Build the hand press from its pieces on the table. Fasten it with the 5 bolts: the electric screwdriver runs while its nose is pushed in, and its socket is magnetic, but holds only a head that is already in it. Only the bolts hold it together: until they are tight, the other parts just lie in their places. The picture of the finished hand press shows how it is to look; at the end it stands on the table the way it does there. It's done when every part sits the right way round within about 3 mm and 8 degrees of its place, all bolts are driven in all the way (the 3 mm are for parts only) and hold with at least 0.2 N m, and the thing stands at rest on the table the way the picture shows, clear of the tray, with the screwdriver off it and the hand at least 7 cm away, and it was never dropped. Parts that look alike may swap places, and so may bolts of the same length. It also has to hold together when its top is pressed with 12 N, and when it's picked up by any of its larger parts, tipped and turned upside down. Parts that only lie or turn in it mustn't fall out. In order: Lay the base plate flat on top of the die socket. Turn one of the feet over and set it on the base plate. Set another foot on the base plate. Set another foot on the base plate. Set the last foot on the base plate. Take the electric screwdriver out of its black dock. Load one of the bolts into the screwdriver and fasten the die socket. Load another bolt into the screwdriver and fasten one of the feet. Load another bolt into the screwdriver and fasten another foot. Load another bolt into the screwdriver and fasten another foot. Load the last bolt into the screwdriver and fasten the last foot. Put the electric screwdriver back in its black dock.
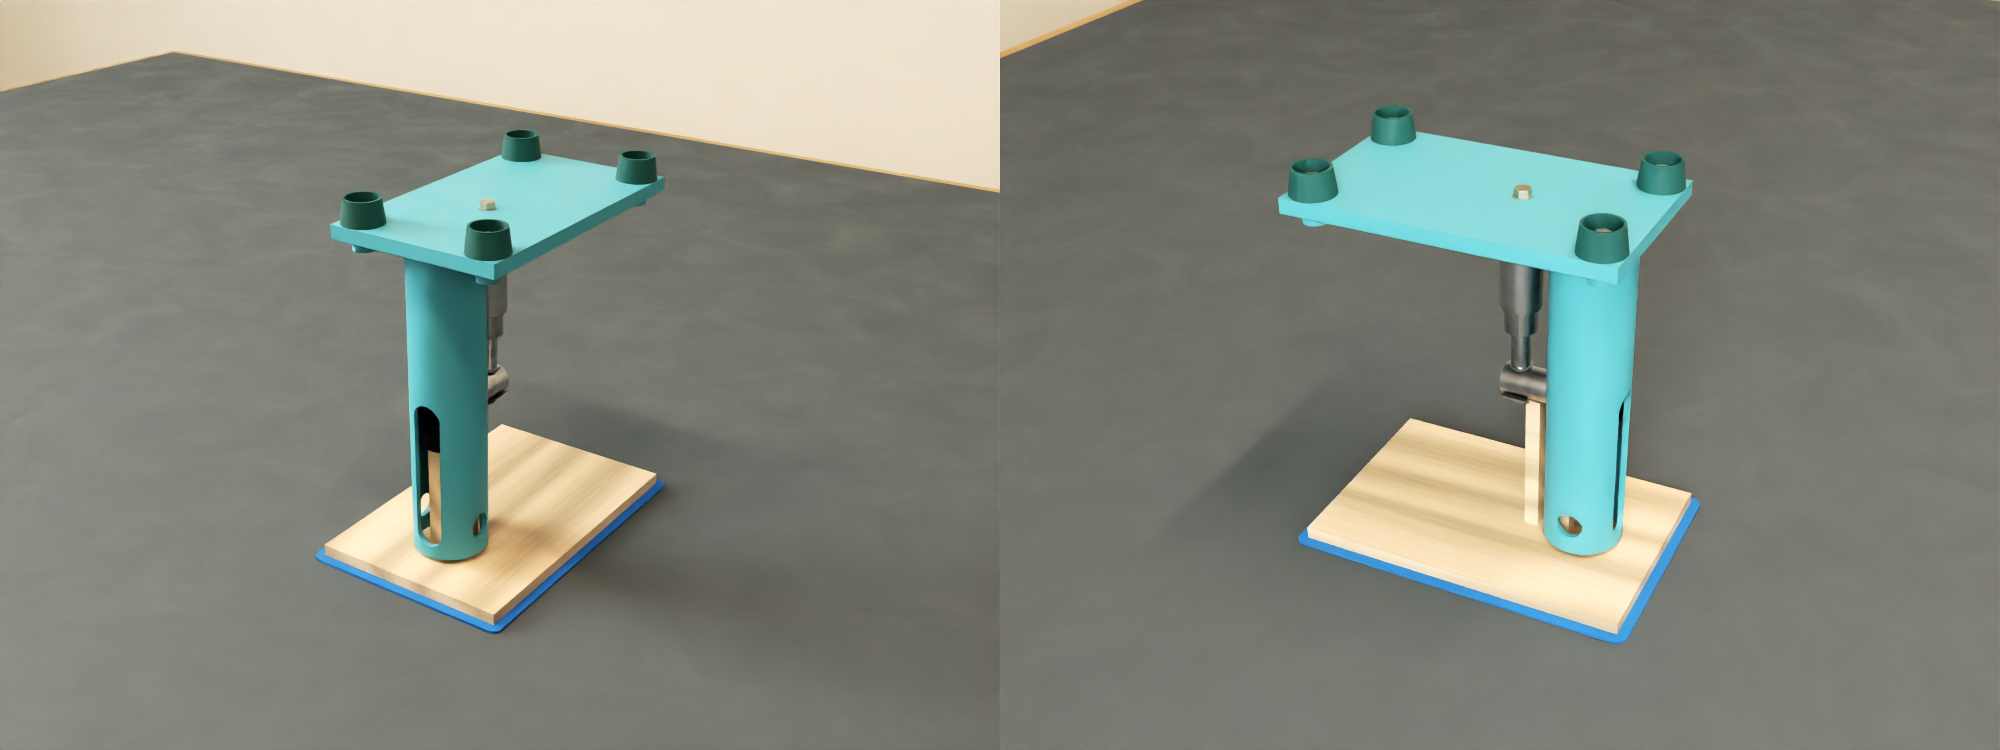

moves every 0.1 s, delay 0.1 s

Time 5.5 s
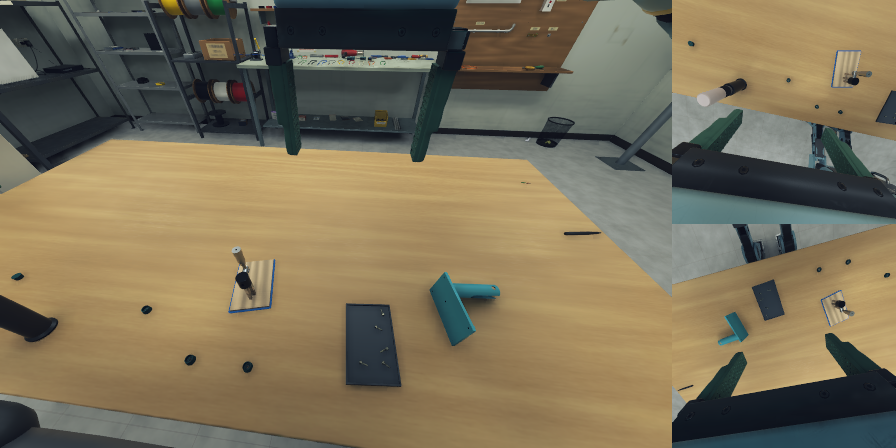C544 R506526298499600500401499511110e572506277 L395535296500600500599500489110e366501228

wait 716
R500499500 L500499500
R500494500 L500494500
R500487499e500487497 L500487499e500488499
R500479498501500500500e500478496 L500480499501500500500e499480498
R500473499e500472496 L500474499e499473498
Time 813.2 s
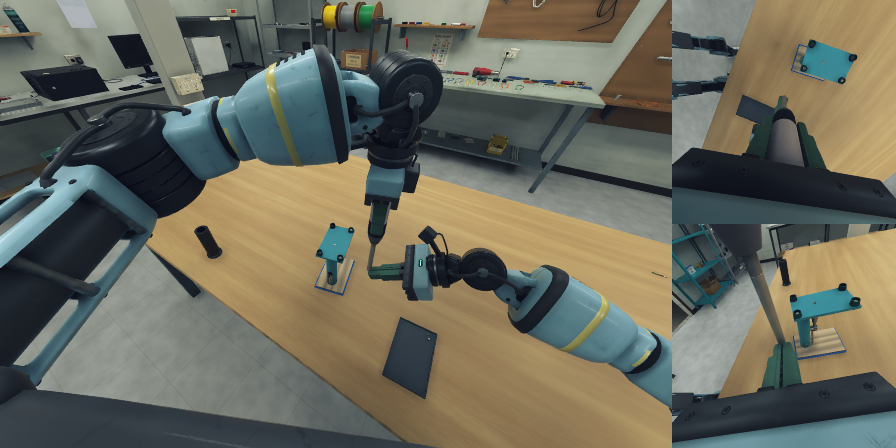C544 R522610320415545526529500596001e623586250 L521572320500600500526500596032e447532304

hold
hold
hold
hold
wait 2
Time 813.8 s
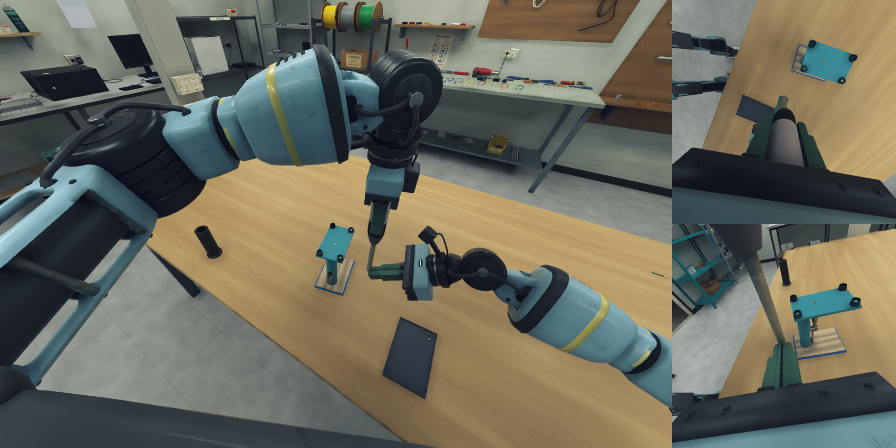C544 R522610320415545526529500596001e623586250 L521572320500600500526500596032e447532304

hold
hold
hold
hold
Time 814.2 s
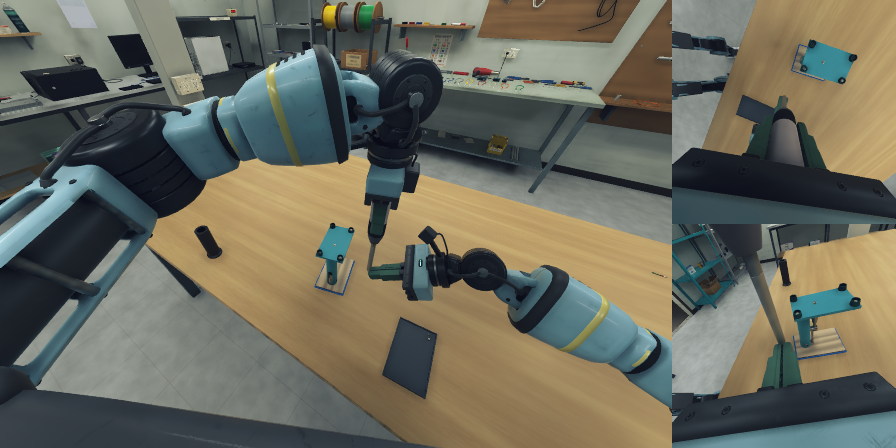C544 R522610320415545526529500596001e623586250 L521572320500600500526500596032e447532304

hold
hold
hold
hold
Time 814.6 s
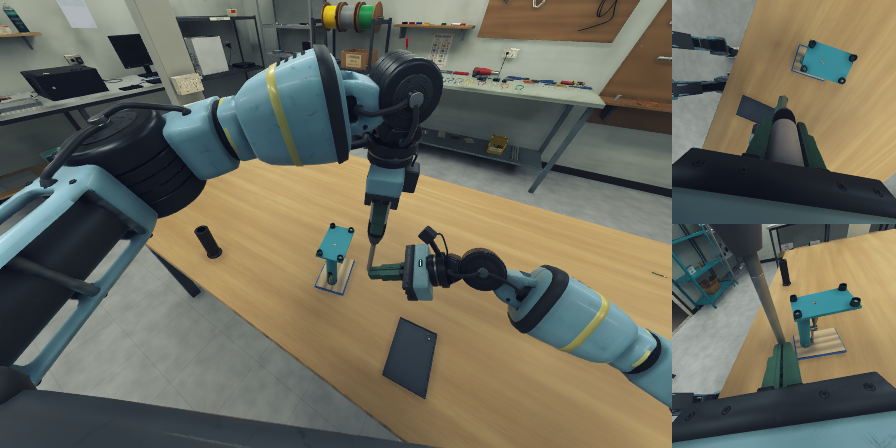C544 R522610320415545526529500596001e623586250 L521572320500600500526500596032e447532304

hold
hold
hold
hold
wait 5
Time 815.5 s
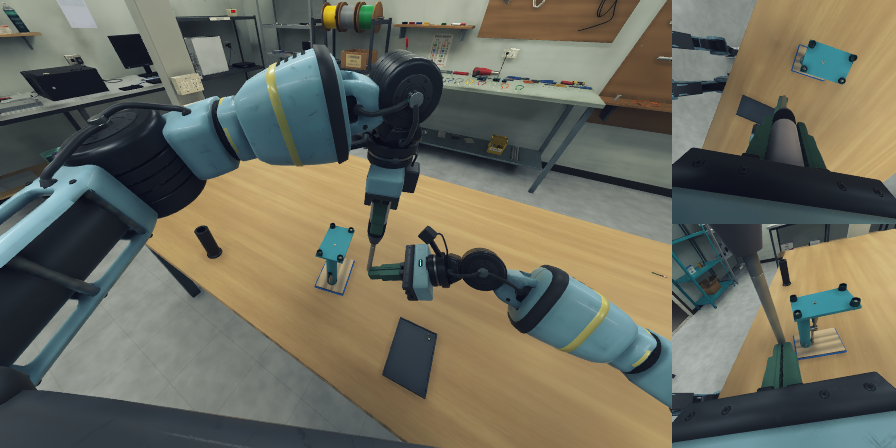C544 R522610320415545526529500596001e623586250 L521572320500600500526500596032e447532304

hold
hold
hold
hold
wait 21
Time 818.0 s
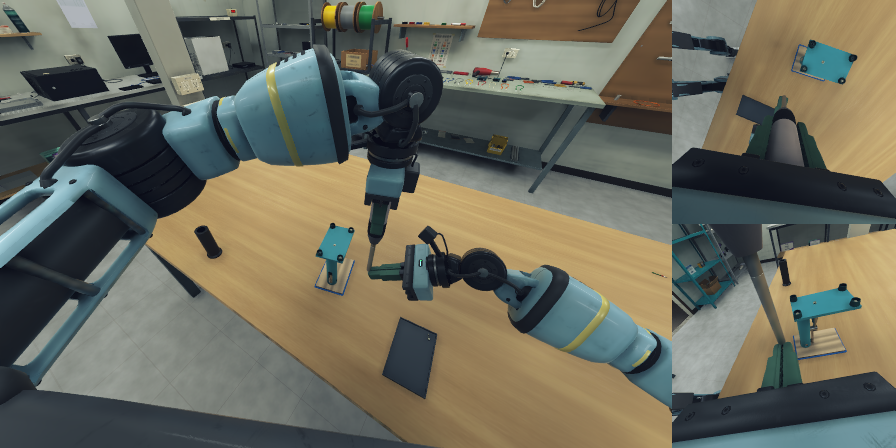C544 R522610320415545526529500596001e623586250 L521572320500600500526500597032e447532304

hold
hold
hold
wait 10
R500500500500500500515
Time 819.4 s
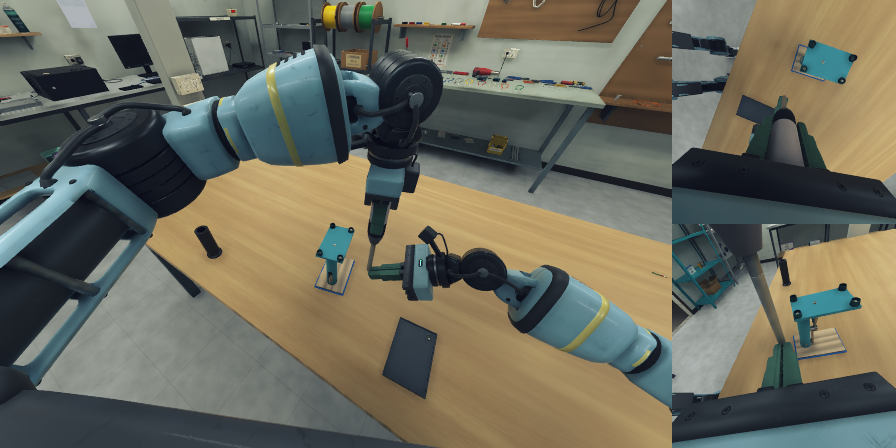C544 R522610320415545526529500596001e623586250 L521572320500600500526500596032e447532304

R500500500500500500511e501496502
hold
hold
R501501499
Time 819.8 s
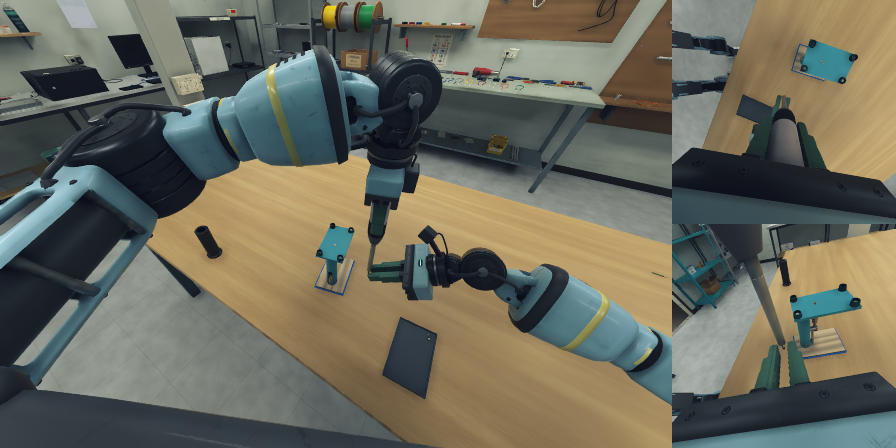C544 R522610320415545526529500596012e623585251 L521572320500600500526500597032e447532304

R503501499
R507501498 L500499501500501500500
R511503496500499499500 L498499505500502500500
R515505494502497496500 L494499511500503500500
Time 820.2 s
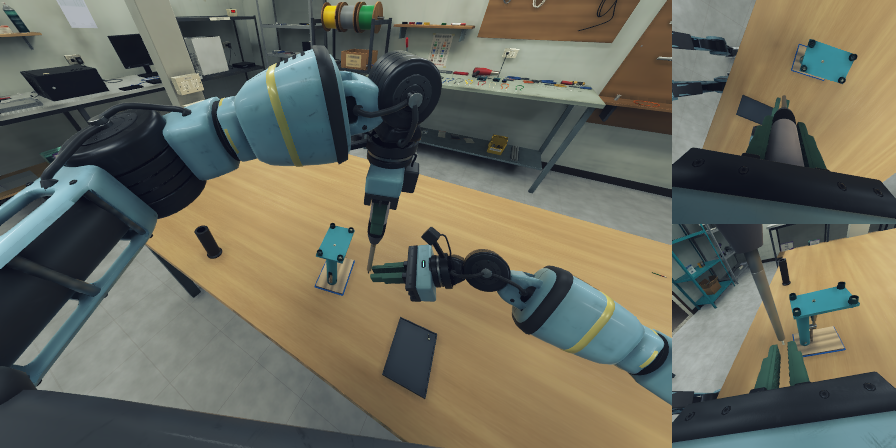C544 R525611319415546526529500596012e625584249 L521572321500600500528500596032e447532304

R517508492503494493500 L490499518500504500500
R518510492504492490500 L487500526500506500500
R518513492506489486500 L483500533500508500500
R517514491508487483496 L479499539500510500500
